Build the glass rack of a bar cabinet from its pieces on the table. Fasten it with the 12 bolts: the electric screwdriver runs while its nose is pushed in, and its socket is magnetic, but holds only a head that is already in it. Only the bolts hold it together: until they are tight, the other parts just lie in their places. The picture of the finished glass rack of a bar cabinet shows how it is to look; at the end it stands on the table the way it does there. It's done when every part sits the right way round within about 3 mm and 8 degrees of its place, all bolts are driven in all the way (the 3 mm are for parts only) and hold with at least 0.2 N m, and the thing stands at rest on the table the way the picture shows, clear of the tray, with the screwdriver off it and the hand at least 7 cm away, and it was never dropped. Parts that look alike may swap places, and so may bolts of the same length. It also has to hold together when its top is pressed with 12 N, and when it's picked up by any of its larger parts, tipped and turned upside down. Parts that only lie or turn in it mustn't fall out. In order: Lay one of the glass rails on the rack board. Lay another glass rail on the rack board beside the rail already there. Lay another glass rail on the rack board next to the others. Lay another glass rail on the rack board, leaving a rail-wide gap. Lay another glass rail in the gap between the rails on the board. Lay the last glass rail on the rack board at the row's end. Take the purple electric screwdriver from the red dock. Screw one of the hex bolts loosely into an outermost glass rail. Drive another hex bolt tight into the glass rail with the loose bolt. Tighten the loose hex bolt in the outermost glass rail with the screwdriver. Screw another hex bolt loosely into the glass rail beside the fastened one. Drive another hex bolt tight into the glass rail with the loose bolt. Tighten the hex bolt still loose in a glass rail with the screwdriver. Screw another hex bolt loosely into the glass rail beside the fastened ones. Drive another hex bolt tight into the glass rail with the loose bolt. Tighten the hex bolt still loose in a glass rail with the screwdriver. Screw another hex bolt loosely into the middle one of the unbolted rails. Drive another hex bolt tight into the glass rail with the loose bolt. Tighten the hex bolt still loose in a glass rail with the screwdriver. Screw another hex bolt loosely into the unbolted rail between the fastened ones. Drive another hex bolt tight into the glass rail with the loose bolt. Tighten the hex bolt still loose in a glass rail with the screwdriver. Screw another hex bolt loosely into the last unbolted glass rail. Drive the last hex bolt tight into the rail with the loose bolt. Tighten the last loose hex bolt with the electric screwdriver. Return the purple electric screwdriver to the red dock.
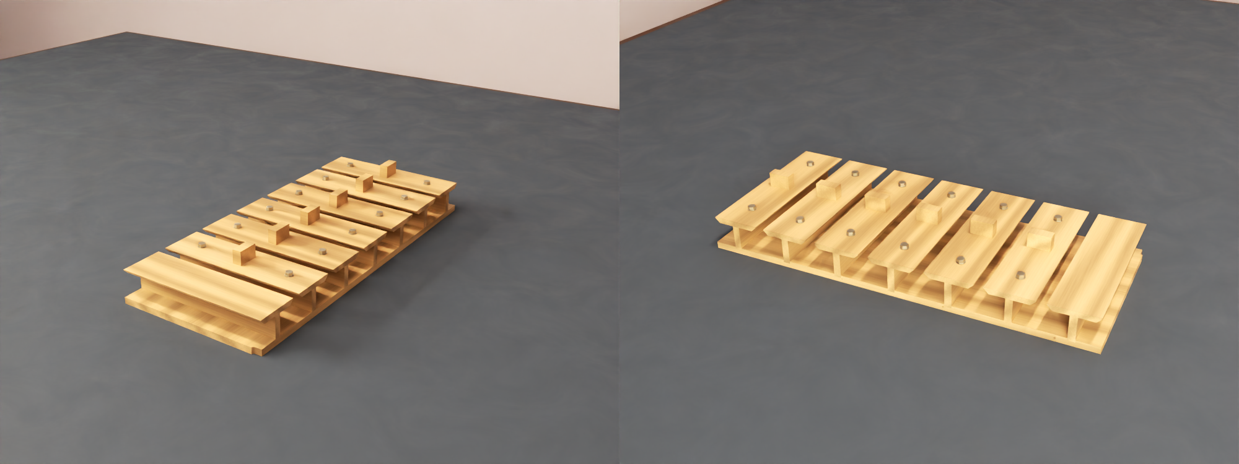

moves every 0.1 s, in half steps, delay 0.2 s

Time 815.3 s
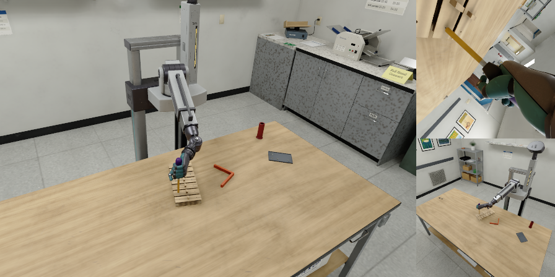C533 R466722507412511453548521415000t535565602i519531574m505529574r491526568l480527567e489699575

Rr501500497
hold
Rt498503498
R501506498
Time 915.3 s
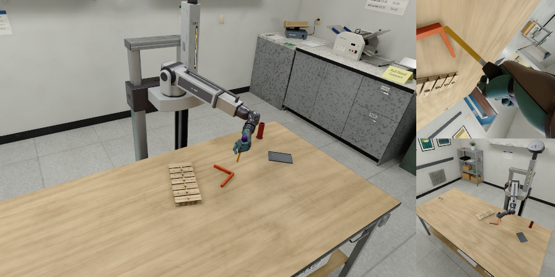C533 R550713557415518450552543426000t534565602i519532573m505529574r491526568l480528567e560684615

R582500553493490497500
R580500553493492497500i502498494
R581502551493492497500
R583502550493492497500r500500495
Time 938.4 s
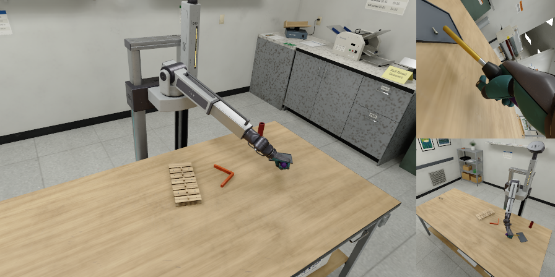C533 R626755565531590468595475519000t536564602i519531573m505529574r491526568l480528567e566708587

R500514500
R497504501500500500500r500500495
R498498499
Ri501500496
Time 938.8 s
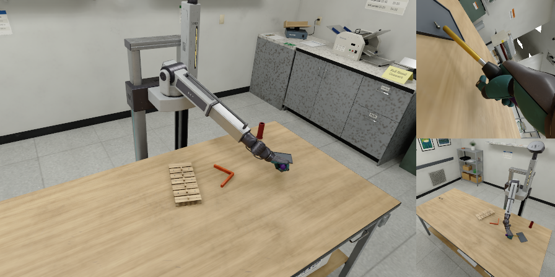C533 R626758565534588468594471520000t536564602i519531573m505529574r491526568l480528567e565712587

hold
hold
hold
hold
hold
hold
hold
Rr501500495
hold
hold
hold
hold
hold
Ri501499496r500500496
hold
Rr499500496
hold
hold
hold
Ri500499495
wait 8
Ri501499496
Rr500500495
hold
hold
hold
R498500499
R499504502
R498506504r501500496
R498506506i501500496
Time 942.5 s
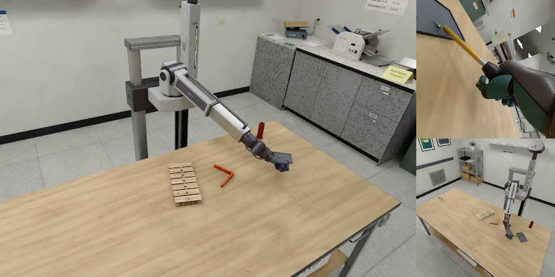C533 R626759565534588468594471520000t536564602i519531574m505529574r491526568l480528567e565713587

R500504506
R500502506
R500500504
R500500506
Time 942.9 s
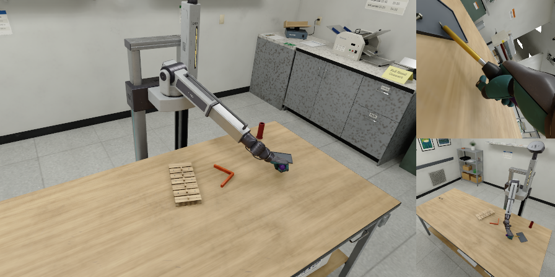C533 R626760567534588468594471520000t536564602i519532574m505529574r492526568l480528567e565714589

R499498508r500500495
R501498513
R501498518r499500495
R502498520
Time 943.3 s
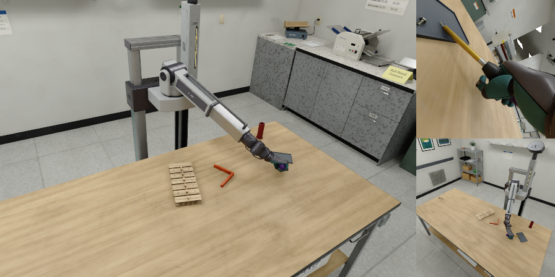C533 R626761569534588468594471520000t536564602i519532574m505529574r492526568l480528567e565714591

R503496523
R503496525
R503498525
R503498525
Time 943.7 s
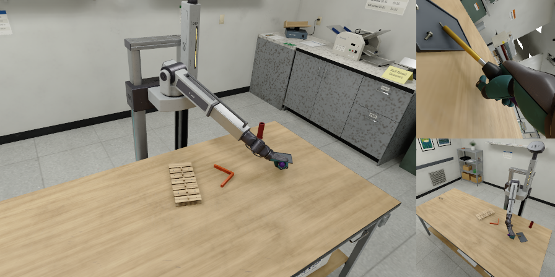C533 R627760574534588468594471520000t536564602i519532574m505529574r491526568l480528567e566714595

R503498523
R504498517500498500500i501499495
R504498512
R504498510502498501500
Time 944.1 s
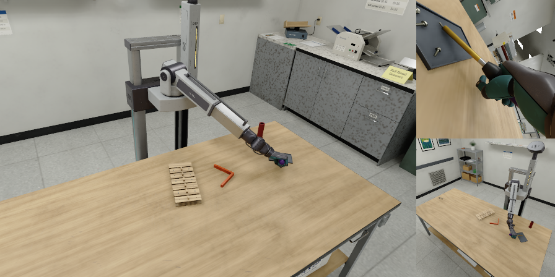C533 R628760579534588467594471520000t536564602i519532574m505529574r491526568l480528567e566714600

R502498510502498501500r500500496
hold
hold
hold
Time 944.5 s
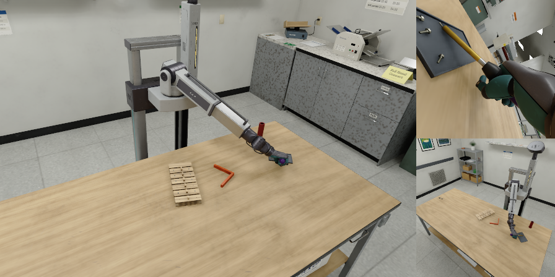C533 R629760581534588468593472521000t536564602i519531573m505529574r492526568l480528567e567713601

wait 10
Rr501500496
hold
hold
hold
hold
Rr500499496
Ri501499496
hold
Rr499500496l503501486
hold
hold
Rl502501486
hold
hold
hold
R499500497
hold
R498502499
hold
R499500502r500500495
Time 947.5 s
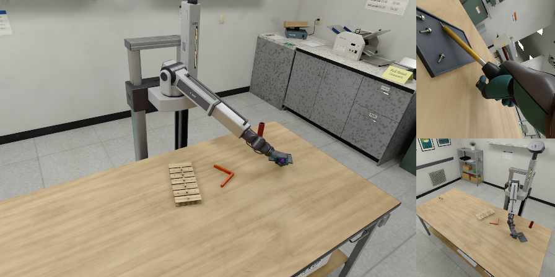C533 R629761581534588468593472521000t536564602i519531574m505529574r491526568l480528567e567714601

R499500502
R498498504
R498498504
R501498503
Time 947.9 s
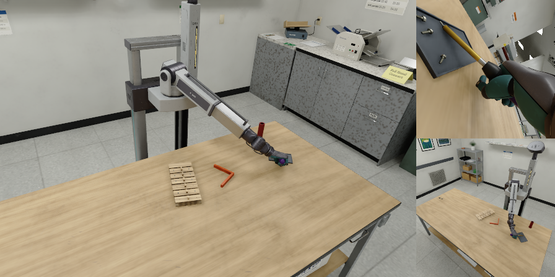C533 R629761582534589469593471521000t536564602i519531574m505529574r491526568l480528567e567714601

Rl502501486
R499498502
Ri500500495
Rr501501496
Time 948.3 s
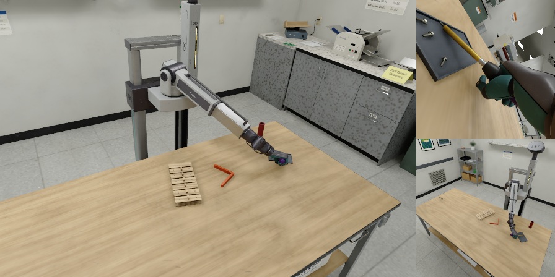C533 R629761583534589469593472521000t536564602i519531574m505529574r491526568l480528567e567714602

hold
hold
Rt498502499
hold
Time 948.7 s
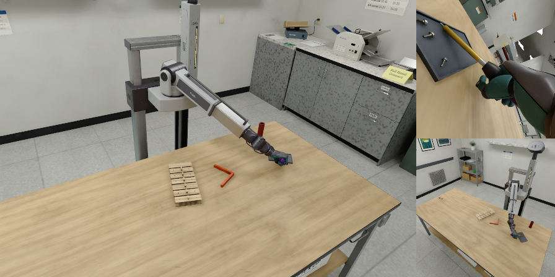C533 R629761583534589469593471521000t536564602i519532573m505529574r492526568l480528567e567714602

Ri501499496
Rt497502499r500500496
hold
Rt497503499r499500495
hold
hold
hold
hold
Rr500499496
Ri502499496
Rt498503499
hold
Rt497504498
hold
Ri501499495
hold
hold
Rr500500495
hold
Rt497504497
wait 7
Rt498503499
Rr501501496
Ri502498495
hold
hold
Rt499501500
Rt499500500r500500496
hold
R498496499t499501499
R498490495r499500496
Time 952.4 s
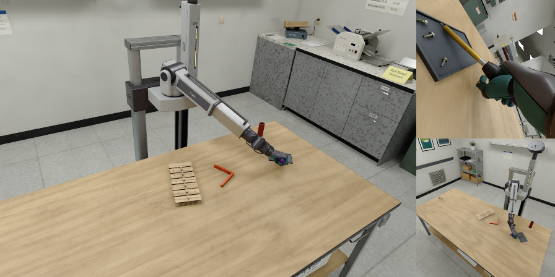C533 R629761583534589469593471521000t536564603i519531574m505529574r492526568l480528567e567714602

R499478493i501499495
R496460494
R484444491498500504500
R465430485497502507500
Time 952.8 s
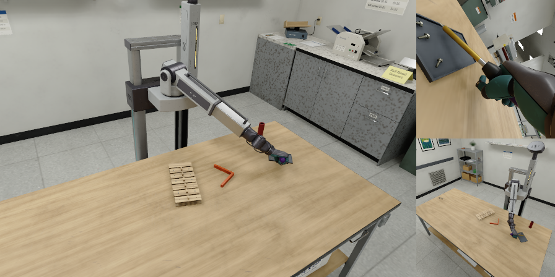C533 R629757582534589468594472521000t536564602i520531574m505529574r491526568l480528567e567710602

R443434476495506511500
R422452468493508517500r500499495
R411468463492510520500i500500495
R408476462491510522500
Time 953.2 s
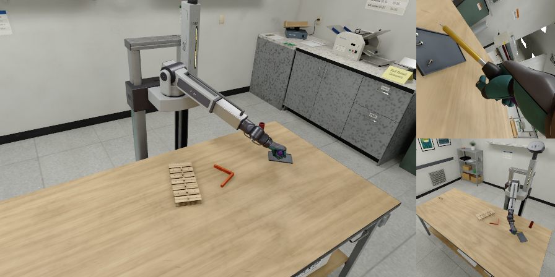C533 R617744577526590464596480519000t536564602i520531574m505529574r491526568l480528567e558696601

R408476460489512521500
R409476462489514521500
R409476462488516523500
R409478462488518523500t498502499
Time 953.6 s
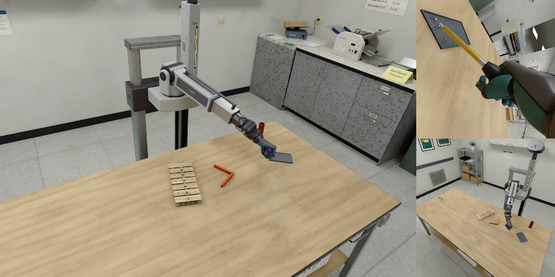C533 R596739569509589455599496511000t536564602i519531573m505529574r491526568l480528567e546688600

R408478462488520523500
R409476462488520523500
R411476463486522522500
R411478463485524522500r501500496
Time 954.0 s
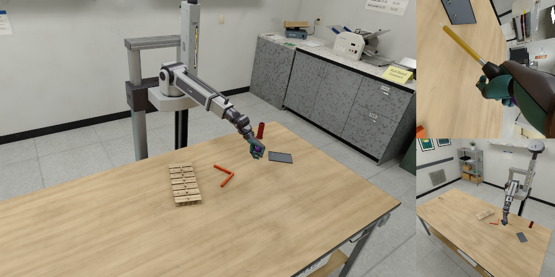C533 R576734560488584447599513497000t536564602i519531573m505529574r491526568l480528567e537681601

R409480462485524522500t499501500
R409480462485524522500
R409480462483524521500r500500496
R412480461481526520500
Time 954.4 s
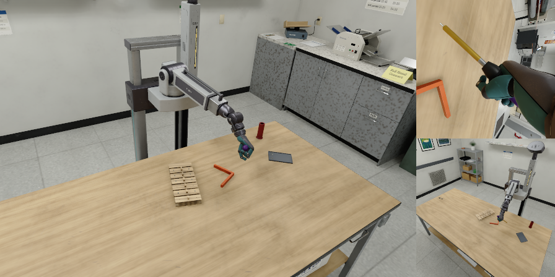C533 R555729552466574442594526478000t536564602i519531573m505529574r492526568l480528567e529678602

R412480461481526520500
R409478462479526519500
R408478462479526519500
R410480461477526519500
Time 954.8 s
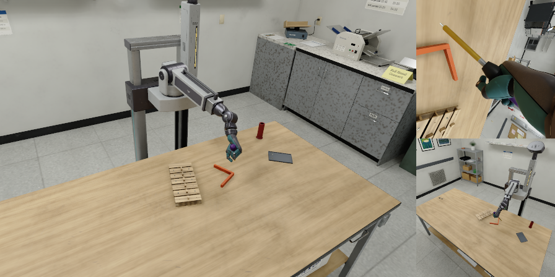C533 R534724544445559441584533456000t536564602i519531573m505529574r492526568l480528567e522678602

R410482461477526519500i501499495
R410482461477526519500r499500496
R409482458475524520500
R409482458473524519500
